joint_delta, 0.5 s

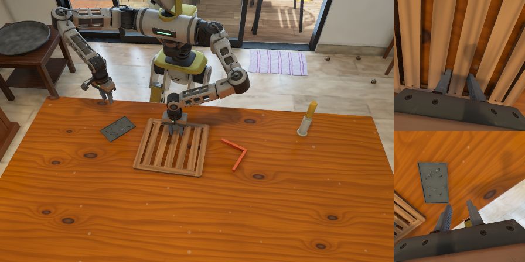R joints 110 49 -120 117 -85 71 78, 387 -200 122, 0 0 -100, -26 -97 0, 36. L joints 82 41 -106 108 -103 72 -100, 393 151 16, 0 0 -100, 18 -98 0, 38. Torso joints 366. Base. Camera 1267 555 1171, -61 -21 -77, -32 95 0

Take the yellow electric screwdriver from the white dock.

L510505506510508510501501 B500500500
